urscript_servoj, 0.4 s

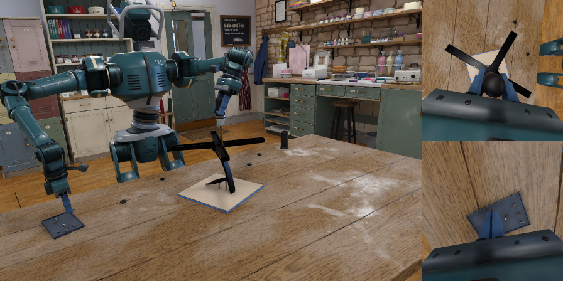R joints 79 69 -116 88 -87 52 -74, 407 -421 46, 0 10 -100, 100 3 0, 2. L joints 98 38 -94 81 -63 77 125, 529 125 323, -5 -43 -90, -100 10 1, 34. Torso joints 448. Base. Camera 1445 -425 515, -84 47 -27, 50 86 -6
servoj([1.3849, 1.2027, -2.0254, 1.5434, -1.5160, 0.9133, -1.2916]) # right
rq_move(251) # right
servoj([1.7125, 0.6596, -1.6382, 1.4115, -1.1055, 1.3408, 2.1897]) # left
rq_move(176) # left
set_torso([0.448])
set_base([0.000, 0.000, 0.0000])

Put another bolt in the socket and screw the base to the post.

servoj([1.3754, 1.2671, -1.8893, 1.6005, -1.1412, 0.9918, -1.5184]) # right
rq_move(254) # right
servoj([1.7812, 0.6160, -1.6110, 1.4501, -1.0835, 1.3690, 2.2957]) # left
rq_move(255) # left
set_base([0.000, 0.000, 0.0001])
